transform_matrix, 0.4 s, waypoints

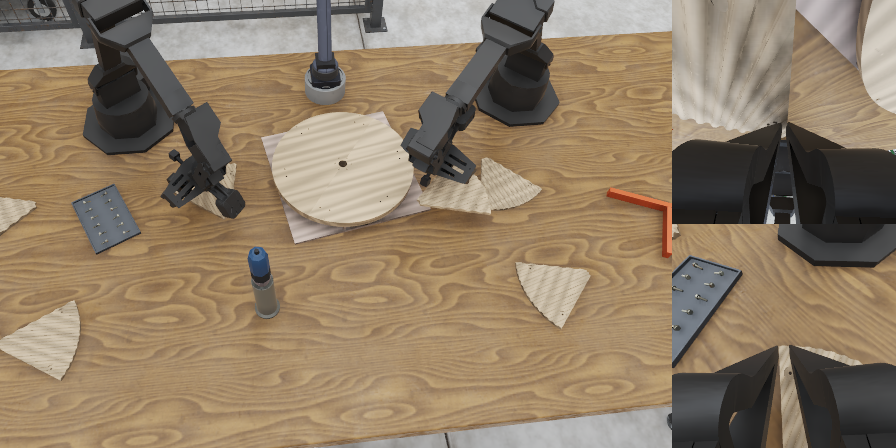R 289 -343 800, -39 -51 -76, -79 61 0, 9. L 325 222 849, -45 46 -76, -71 -70 0, 3. Camera 1031 -111 1744, -54 8 -84, 11 99 2
right matrix: -0.465 -0.795 -0.390 0.289 -0.607 0.607 -0.513 -0.343 0.644 -0.002 -0.765 0.800; gripper: 0.009
left matrix: 0.537 -0.715 -0.448 0.325 -0.544 -0.699 0.464 0.222 -0.645 -0.005 -0.764 0.849; gripper: 0.003

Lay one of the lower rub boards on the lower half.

right matrix: -0.466 -0.795 -0.389 0.289 -0.608 0.607 -0.512 -0.342 0.643 -0.002 -0.766 0.800
left matrix: 0.247 -0.947 -0.204 0.278 -0.721 -0.320 0.615 0.166 -0.648 -0.004 -0.762 0.841; gripper: 0.000
